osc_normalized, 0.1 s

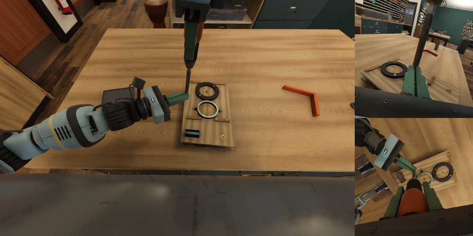R 482 -27 296, 1 3 -100, 97 -26 0, 37. L 480 -20 138, 43 -90 -8, -90 -43 0, 2. Base. Camera 207 1 453, 51 1 -86, 1 -100 0

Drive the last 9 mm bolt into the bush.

[0.000, 0.000, 0.000, 0.000, 0.000, 0.000, 0.99, 0.005, 0.000, 0.014, 0.000, 0.000, 0.000, 1.00, 0.000, 0.000, 0.000]
